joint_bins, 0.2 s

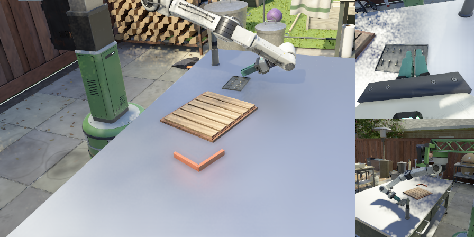R joints 8 73 -124 43 -53 114 -159, 707 127 804, -87 -17 -45, -19 98 0, 10. Torso joints 396. Base. Camera 1255 -1514 1559, -44 75 -50, 89 45 -10

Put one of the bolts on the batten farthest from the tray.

127 127 128 126 128 128 127 28 128 128 128 128
